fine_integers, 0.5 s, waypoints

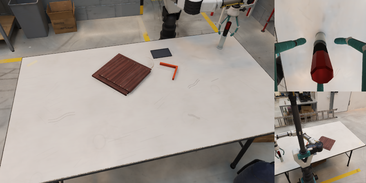R 351 303 903, -2 1 -100, 87 -50 -2, 81, tips 0 -47 200, 41 24 199, -41 24 200. Base. Camera 1486 -702 1783, -63 18 -76, 26 96 1
35111,30284,90305,-27082,-15628,243,8139,0,-4740,19958,4056,2361,19928,-4060,2356,19970,0,0,0

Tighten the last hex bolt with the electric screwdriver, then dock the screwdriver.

35154,30351,98654,-27090,-15634,273,10998,0,-6140,19958,5356,3061,19928,-5360,3056,19970,-2,3,0
